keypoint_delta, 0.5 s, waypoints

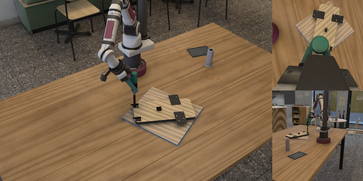R -12 886 1049, 49 86 12, 23 0 -97, 30. Camera 1045, 0 65 76, 100 0 0

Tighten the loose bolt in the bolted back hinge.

R502501501504501472491501529
